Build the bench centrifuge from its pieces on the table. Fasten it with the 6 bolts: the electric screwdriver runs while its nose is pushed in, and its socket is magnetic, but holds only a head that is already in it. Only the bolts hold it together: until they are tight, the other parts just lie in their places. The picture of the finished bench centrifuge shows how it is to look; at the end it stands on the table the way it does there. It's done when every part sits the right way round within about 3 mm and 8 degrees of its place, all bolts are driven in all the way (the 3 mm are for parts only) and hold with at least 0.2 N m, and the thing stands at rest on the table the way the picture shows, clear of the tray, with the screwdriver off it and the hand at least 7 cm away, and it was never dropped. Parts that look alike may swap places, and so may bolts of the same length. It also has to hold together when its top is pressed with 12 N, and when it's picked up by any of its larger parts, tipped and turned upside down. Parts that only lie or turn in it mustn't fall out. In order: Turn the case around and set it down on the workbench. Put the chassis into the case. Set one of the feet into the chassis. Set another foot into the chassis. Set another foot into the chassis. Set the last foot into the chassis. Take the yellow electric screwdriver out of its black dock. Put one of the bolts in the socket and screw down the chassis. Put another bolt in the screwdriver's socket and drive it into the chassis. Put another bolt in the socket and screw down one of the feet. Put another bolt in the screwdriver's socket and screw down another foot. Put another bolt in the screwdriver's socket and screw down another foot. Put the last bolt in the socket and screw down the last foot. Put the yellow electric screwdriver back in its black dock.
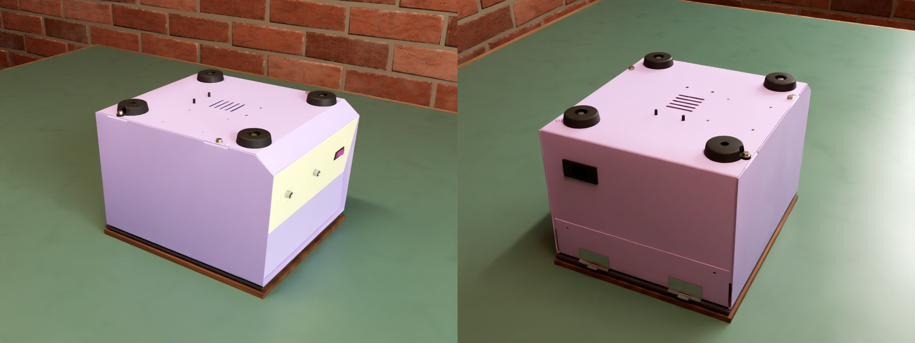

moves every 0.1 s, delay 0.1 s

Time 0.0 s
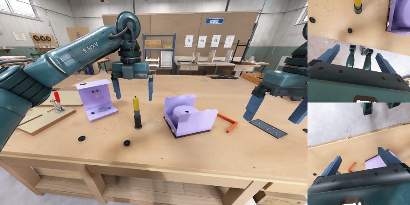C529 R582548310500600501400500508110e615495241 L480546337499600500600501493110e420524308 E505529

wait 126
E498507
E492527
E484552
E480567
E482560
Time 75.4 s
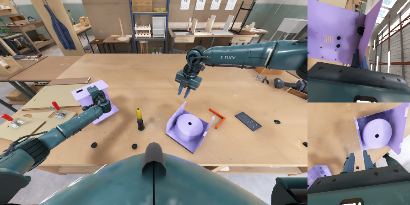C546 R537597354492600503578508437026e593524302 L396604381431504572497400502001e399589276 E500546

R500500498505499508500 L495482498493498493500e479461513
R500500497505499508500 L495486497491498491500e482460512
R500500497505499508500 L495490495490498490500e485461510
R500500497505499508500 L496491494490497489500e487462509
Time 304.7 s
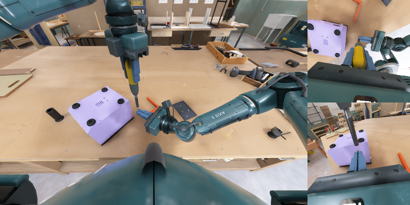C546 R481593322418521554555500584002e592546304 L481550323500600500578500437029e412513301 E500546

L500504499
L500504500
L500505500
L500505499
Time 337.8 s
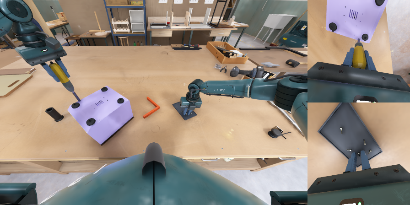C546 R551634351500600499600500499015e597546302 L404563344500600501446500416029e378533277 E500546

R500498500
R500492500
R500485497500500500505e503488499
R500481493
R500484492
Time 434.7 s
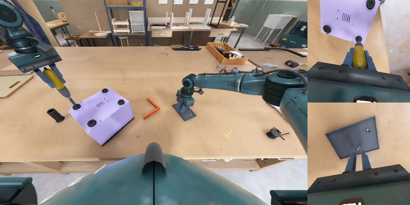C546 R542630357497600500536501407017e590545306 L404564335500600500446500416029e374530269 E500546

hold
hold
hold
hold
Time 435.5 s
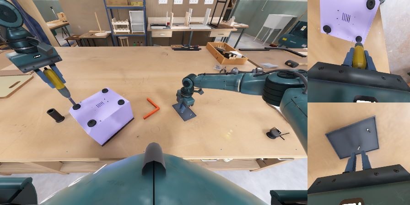C546 R542630357497600500536501407017e590545306 L404565335500600500446500416029e374530269 E500546

hold
L499505500
hold
hold
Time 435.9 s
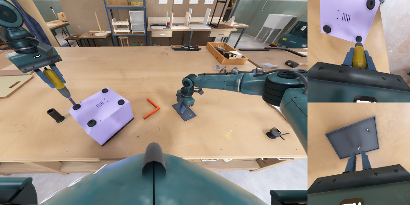C546 R542630357497600500536501407017e590545306 L404565335500600500446500416029e374530269 E500546

L500504500
hold
hold
hold
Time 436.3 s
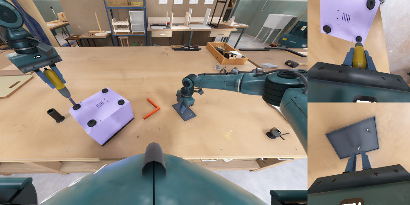C546 R542630357497600500536501407017e590545306 L404565335500600501446500416029e374530269 E500546

hold
hold
hold
hold
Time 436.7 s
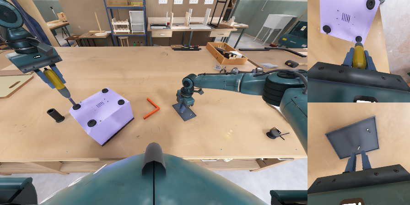C546 R542630357497600500536501407017e590545306 L404565335500600501446500416028e374530269 E500546

hold
hold
hold
hold
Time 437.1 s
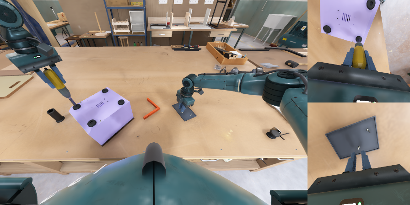C546 R542630357497600500536501407017e590545306 L404565335500600501446501416029e373530268 E500546

hold
hold
hold
hold
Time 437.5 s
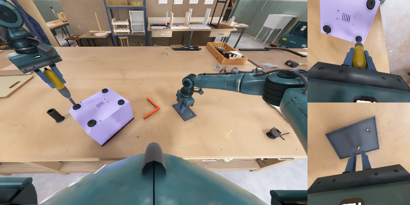C546 R542630357497600500536501407017e590545306 L404565335500600501446500416029e374530269 E500546

hold
hold
hold
hold
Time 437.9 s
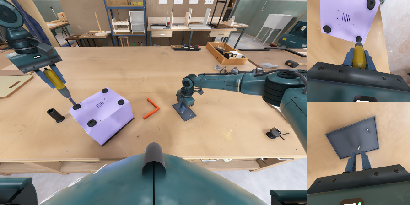C546 R542630357497600500536501407017e590545306 L404565335500600501446501416029e373530269 E500546

hold
hold
hold
L499505500
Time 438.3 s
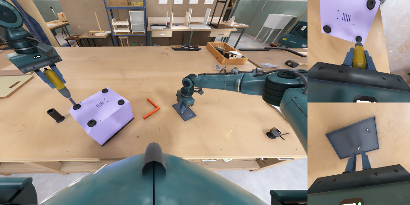C546 R542630357497600500536501407017e590545306 L404565335500600501446501416029e373530268 E500546

hold
hold
hold
hold
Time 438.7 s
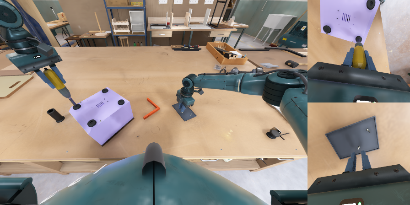C546 R542630357497600500536501407017e590545306 L404565335500600501446501416029e373530269 E500546

hold
hold
hold
hold
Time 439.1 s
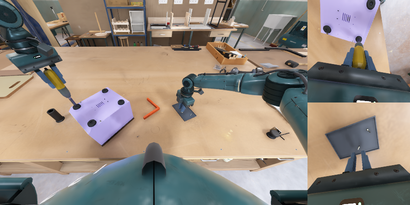C546 R542630357497600500536501407017e590545306 L404565335500600501446501416029e373530268 E500546

hold
hold
hold
hold
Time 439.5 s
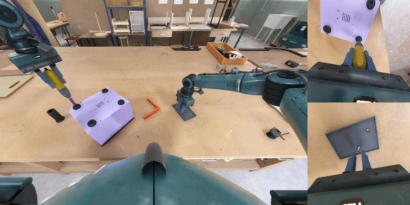C546 R542630357497600500536501407017e590545306 L404565335500600501446501416029e373530269 E500546

hold
hold
hold
hold
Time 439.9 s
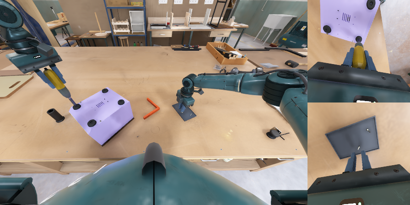C546 R542630357497600500536501407017e590545306 L404565335500600501446501416029e373530268 E500546

hold
hold
hold
hold
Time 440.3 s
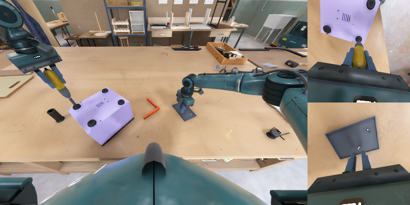C546 R542630357497600500536501407017e590545306 L404565335500600501446501416029e373530268 E500546

hold
hold
hold
hold
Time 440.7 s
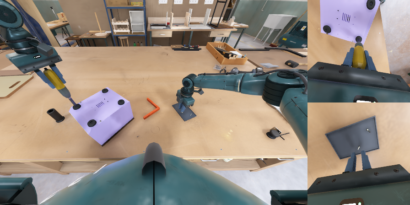C546 R542630357497600500536501407017e590545306 L404565335500600501446501416029e373530268 E500546

hold
hold
hold
hold
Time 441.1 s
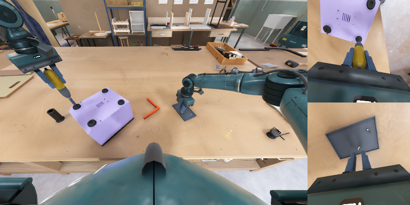C546 R542630357497600500536501407017e590545306 L404565335500600501446501416029e373530268 E500546

hold
hold
L499506500
hold
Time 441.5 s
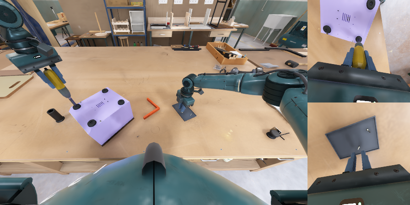C546 R542630357497600500536501407017e590545306 L404565335500600501446501416029e373530268 E500546

hold
hold
hold
hold
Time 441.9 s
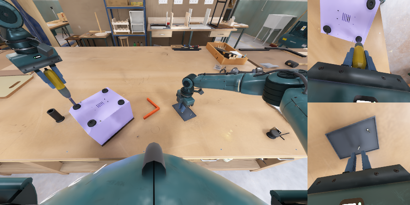C546 R542630357497600500536501407017e590545306 L404565335500600501446501416029e373530269 E500546

hold
hold
hold
hold
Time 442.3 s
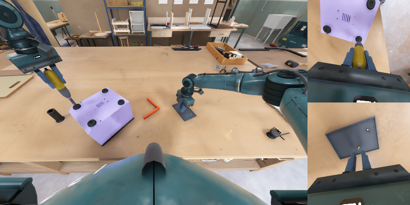C546 R542630357497600500536501407017e590545306 L404565335500600501446501416029e373530269 E500546

hold
hold
hold
hold
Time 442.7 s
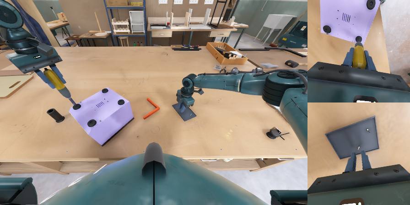C546 R542630357497600500536501407017e590545306 L404565335500600501446501416029e373530268 E500546

hold
hold
hold
hold
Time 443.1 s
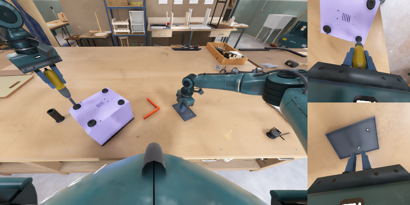C546 R542630357497600500536501407017e590545306 L404565335500600501446501416029e373530268 E500546

hold
L499504500
L500499500
L500496500
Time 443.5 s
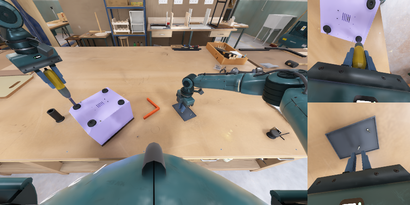C546 R542630357497600500536501407017e590545306 L404565335500600501446501416029e373530268 E500546

L500496500
L500496500
L500496500
hold
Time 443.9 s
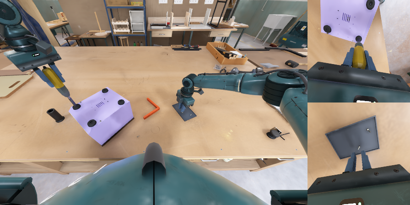C546 R542630357497600499536501407017e590545306 L404563335500600500446500416029e374529269 E500546

hold
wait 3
L499499500
hold
L499499499
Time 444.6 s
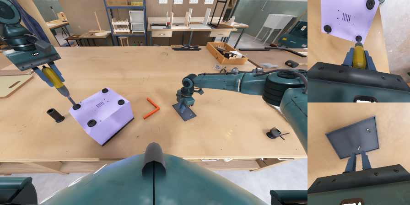C546 R542630357497600500536501407017e590545306 L403563335500600500446500416029e374529269 E500546

L501499498
L502499498
L502499500
L501499502
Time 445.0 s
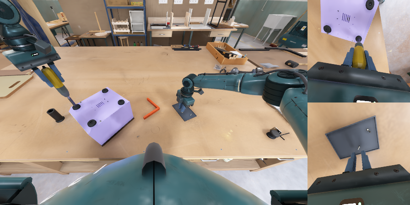C546 R542630357497600500536501407017e590545306 L404563335500600500446500416029e374529269 E500546

L500499503
L499499501
L498500499
L499500497
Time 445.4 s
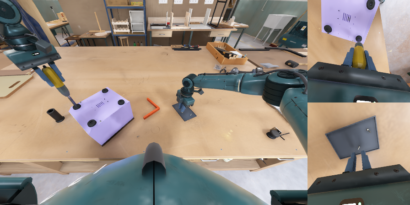C546 R542630357497600499536501407017e590545306 L404563335500600500446500416029e374529269 E500546

L501499497
L503499499
L503499501
L502499503
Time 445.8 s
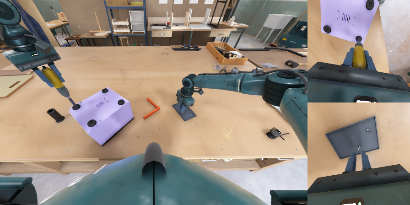C546 R542630357497600500536501407017e590545306 L404563335500600500446500416029e374530268 E500546

L499499503
L497499502
L497499499
L498499496
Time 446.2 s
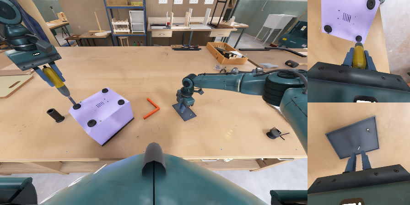C546 R542630357497600500536501407017e590545306 L404563336500600500446500416029e374529269 E500546

hold
L501498500
L502499501
L502501501
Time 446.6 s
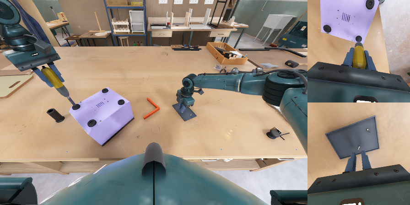C546 R542630357497600500536501407017e590545306 L404563335500600500446500416029e374530269 E500546

L500503500
L499503499
L499504499
L500504500
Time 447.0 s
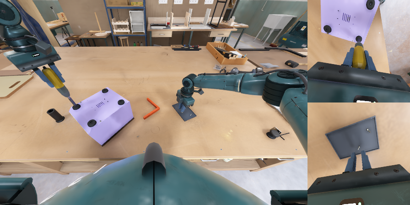C546 R542630357497600500536501407017e590545306 L404564335500600501446501416029e374530269 E500546

hold
L500503501
hold
L500504500
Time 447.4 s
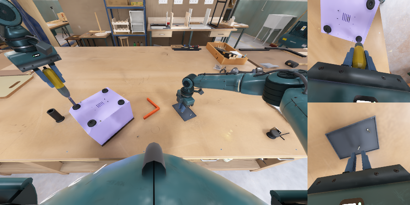C546 R542630357497600500536501407017e590545306 L404564335500600500446500416029e374530269 E500546

hold
L501503500
L500503501
hold
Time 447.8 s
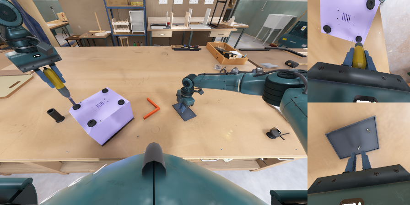C546 R542630357497600500536501407017e590545306 L404564335500600500446500416029e374530269 E500546

hold
L500503499
hold
hold
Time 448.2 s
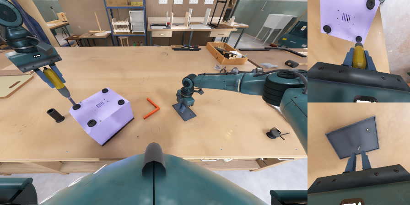C546 R542630357497600500536501407017e590545306 L404564335500600501446500416029e374530269 E500546

hold
hold
hold
L500503500
hold
hold
hold
L499504500
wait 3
